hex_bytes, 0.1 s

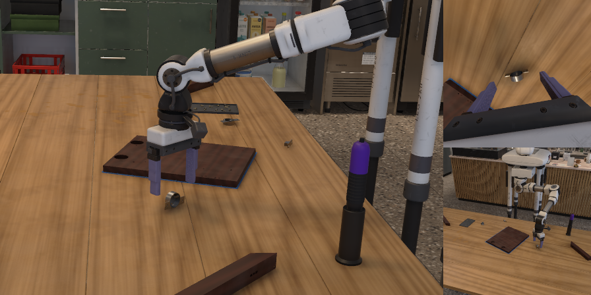R -72 537 1394, 0 100 -1, -65 0 -76, 92. Base. Camera 591, 1 31 95, 100 -5 0

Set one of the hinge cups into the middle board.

82F8048027FC70B8022A4800800800
